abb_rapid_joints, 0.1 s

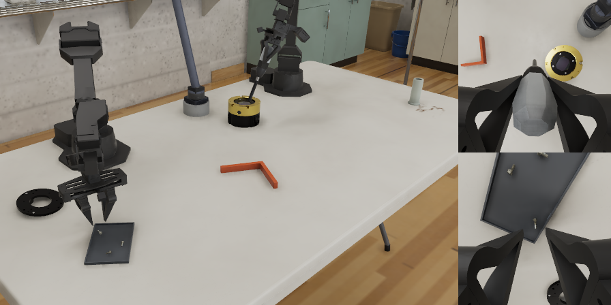R joints -30 19 100 0 61 159, 420 -676 42, -1 0 -100, -16 -99 0, 30. L joints 55 6 81 17 77 -76, 266 71 247, -8 -39 -92, -78 60 -19, 33. Camera 1310 -1138 703, -63 63 -45, 70 71 2
T_ROB_R: MoveAbsJ [-29.6,19.2,100.0,-0.4,61.2,159.5], vmax, fine, tool0;
T_ROB_R: g_MoveTo 29.6;
T_ROB_L: MoveAbsJ [55.3,5.9,81.4,16.8,76.7,-75.6], vmax, fine, tool0;
T_ROB_L: g_MoveTo 33.1;

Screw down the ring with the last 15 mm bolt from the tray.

T_ROB_R: g_MoveTo 29.4;
T_ROB_L: MoveAbsJ [50.1,6.6,81.6,20.7,72.4,-80.0], vmax, fine, tool0;
T_ROB_L: g_MoveTo 28.7;
